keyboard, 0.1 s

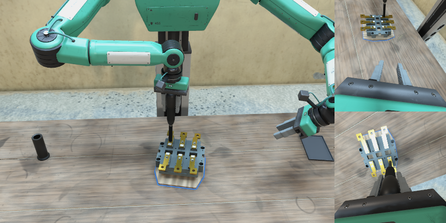R 12 632 872, -1 100 -1, -98 -1 21, 35. L 371 654 772, -62 72 32, 45 -1 89, 36. Camera 864, 0 60 80, 100 0 0

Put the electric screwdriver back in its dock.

R> x35
